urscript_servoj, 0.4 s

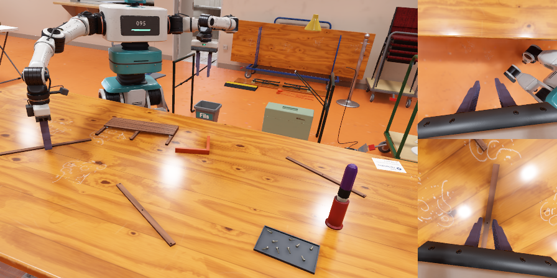R joints 82 40 -104 26 -75 76 -105, 575 -514 12, 0 0 -100, 100 1 0, 29. L joints 97 61 -87 123 -82 96 22, 374 251 178, 0 0 -100, -64 -77 0, 44. Torso joints 317. Base. Camera 1730 -525 570, -76 47 -44, 50 86 7
servoj([1.4230, 0.6906, -1.8139, 0.4603, -1.3157, 1.3225, -1.8313]) # right
rq_move(198) # right
servoj([1.6994, 1.0718, -1.5246, 2.1382, -1.4324, 1.6724, 0.3802]) # left
rq_move(167) # left
set_torso([0.317])
set_base([0.000, 0.000, 0.0000])

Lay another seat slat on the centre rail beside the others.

servoj([1.4279, 0.6964, -1.8151, 0.4731, -1.3186, 1.3228, -1.8239]) # right
rq_move(204) # right
set_base([0.000, 0.000, 0.0003])
